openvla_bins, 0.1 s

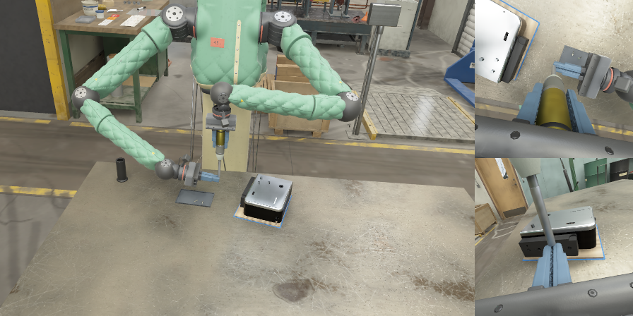R -85 83 1674, 98 19 6, -5 51 -86, 2. L -66 -53 1590, -5 86 51, -100 -7 1, 34. Base. Camera 1041, 5 -86 -51

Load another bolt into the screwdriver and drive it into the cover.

128 128 128 128 128 128 1 128 128 128 128 128 128 0 128 128 128
